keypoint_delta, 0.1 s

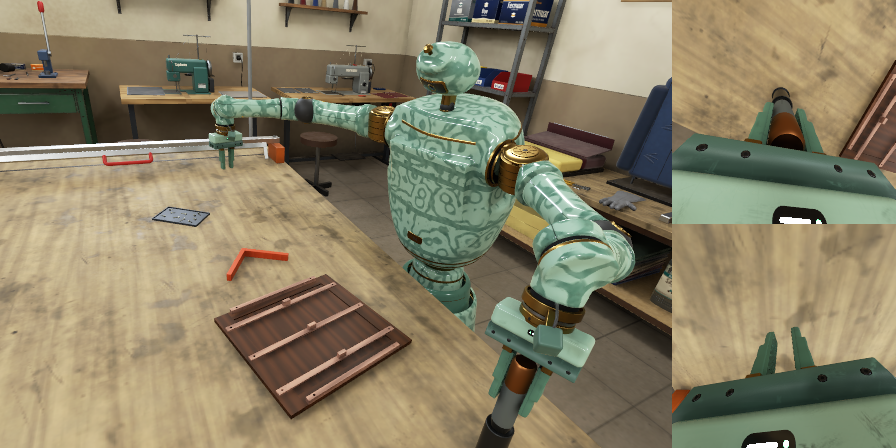R -368 506 1426, 0 100 0, -75 0 -66, 21. L 271 428 373, -14 98 -15, -73 0 69, 30. Base. Camera 598, 4 45 89, 100 -8 0

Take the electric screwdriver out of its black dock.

R500500500 L500492501522499479478499520 B500500500
